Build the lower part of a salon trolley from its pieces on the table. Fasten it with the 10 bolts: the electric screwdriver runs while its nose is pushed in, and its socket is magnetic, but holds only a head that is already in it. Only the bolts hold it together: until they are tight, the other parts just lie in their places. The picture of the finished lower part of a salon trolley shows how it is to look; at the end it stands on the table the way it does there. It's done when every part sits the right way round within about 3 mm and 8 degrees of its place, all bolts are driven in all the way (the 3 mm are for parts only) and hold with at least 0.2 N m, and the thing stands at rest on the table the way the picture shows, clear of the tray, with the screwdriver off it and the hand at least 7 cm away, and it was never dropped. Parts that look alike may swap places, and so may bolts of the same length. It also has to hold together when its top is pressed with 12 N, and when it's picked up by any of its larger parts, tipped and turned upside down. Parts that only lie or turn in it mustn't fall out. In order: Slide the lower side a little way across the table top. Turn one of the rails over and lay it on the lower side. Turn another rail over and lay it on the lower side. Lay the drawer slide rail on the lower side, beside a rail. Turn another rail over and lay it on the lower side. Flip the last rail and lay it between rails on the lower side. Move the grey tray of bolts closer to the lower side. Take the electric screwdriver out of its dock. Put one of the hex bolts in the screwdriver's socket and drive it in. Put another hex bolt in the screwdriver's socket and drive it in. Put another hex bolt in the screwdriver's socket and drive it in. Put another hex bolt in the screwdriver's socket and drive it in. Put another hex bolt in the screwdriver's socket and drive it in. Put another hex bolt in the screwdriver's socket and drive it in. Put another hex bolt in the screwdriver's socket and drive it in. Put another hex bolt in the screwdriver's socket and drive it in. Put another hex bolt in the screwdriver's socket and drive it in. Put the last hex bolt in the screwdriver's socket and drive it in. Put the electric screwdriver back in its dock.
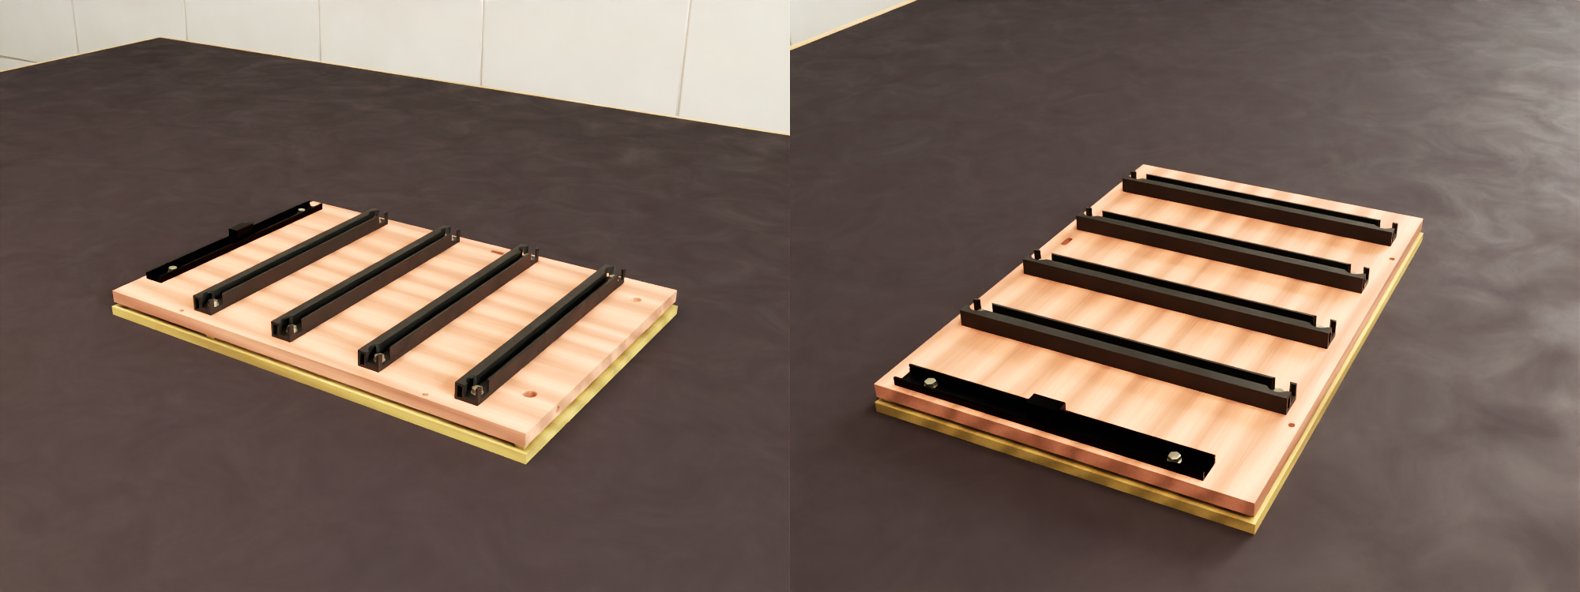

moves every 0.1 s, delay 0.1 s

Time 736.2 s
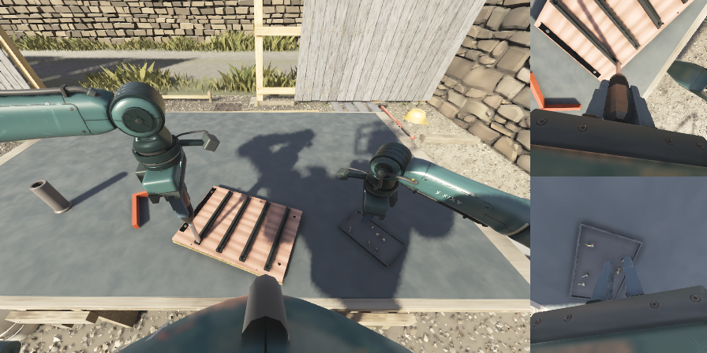C543 R567618335511599506539490592016e613566278 L453585318501600500520500402030e384524288 E500543

R494500496498530507500
R495500496497531507500
R494500497496531506500
R494500496496530505500
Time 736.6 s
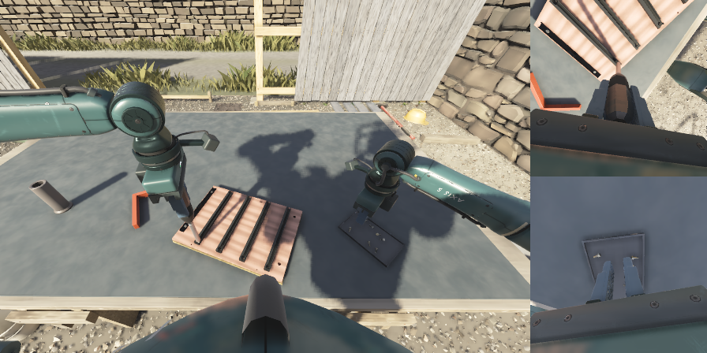C543 R564618333502600499575499566016e612568277 L453585318501600500520500402030e384524288 E500543

R494500496495530505500
R495500497495531505500
R494500497494531504500
R494500496493530503500
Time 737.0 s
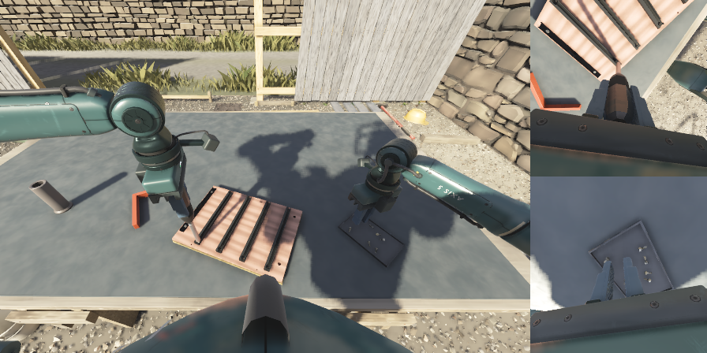C543 R562618332494600493596508527016e611570277 L453585318501600500520500402030e384524288 E500543

R494500496492530503500e499501501
R494500496492530503500
R494499497492530502500
R494499497491530501500
